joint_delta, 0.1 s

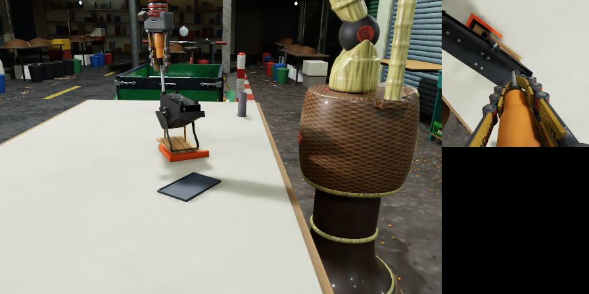R joints -1 27 18 74 0 62 116, 702 14 266, -2 0 -100, 91 -42 -2, 25. Torso joints 215. Base. Camera 455 1289 400, 3 -95 -31, -100 -3 1

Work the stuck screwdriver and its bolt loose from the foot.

R495490506511485480513481 B500500500
